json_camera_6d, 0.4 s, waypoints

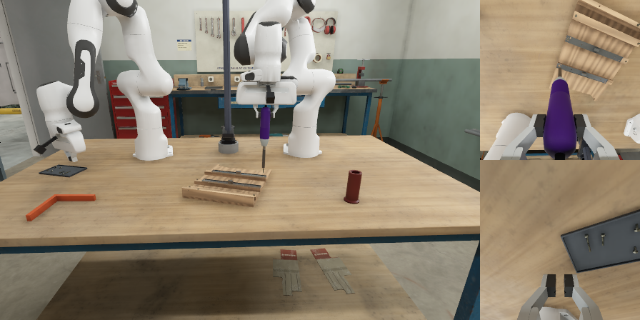R -652 -7 1090, 10 93 35, -81 -13 58, 10. L 87 -157 958, -1 94 33, -100 0 -4, 33. Camera 1186, 0 -94 -33
{"right": {"position": [-0.652, -0.007, 1.090], "rotation": [-0.583, 0.341, -0.737, -0.806, -0.134, 0.576], "gripper": 0.010}, "left": {"position": [0.087, -0.157, 0.958], "rotation": [0.041, 0.331, -0.943, -0.999, 0.005, -0.042], "gripper": 0.033}}

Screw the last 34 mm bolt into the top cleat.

{"right": {"position": [-0.691, 0.009, 1.105], "rotation": [-0.314, 0.341, -0.886, -0.949, -0.091, 0.302], "gripper": 0.010}, "left": {"position": [0.087, -0.157, 0.958], "rotation": [0.041, 0.331, -0.943, -0.999, 0.005, -0.042], "gripper": 0.000}}
